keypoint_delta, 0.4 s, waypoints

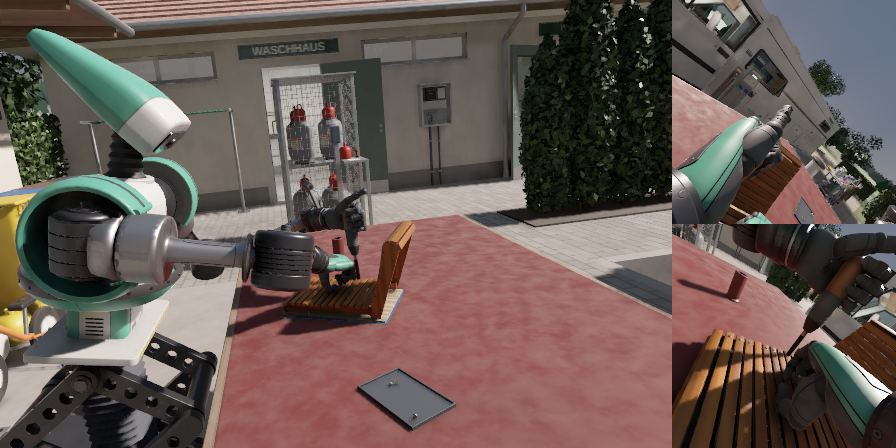R -32 443 1157, 14 95 29, 64 -31 70, 0, tips 18 36 106, 18 59 108, 6 44 74, -10 40 66, -21 40 59. L 22 252 1153, 12 0 -99, -98 18 -12, 0, tips 65 -95 80, 22 -33 65, 5 -38 71, -11 -35 70, -28 -40 73. Base. Camera 481, -2 22 97, 100 9 0

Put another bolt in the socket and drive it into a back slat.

R500501500498501497503498504t501499499i500500500m500500500r500501499l500500500 L500503500496497499505495501t500499500i500498497m500499496r500500497l500500498 B500500500
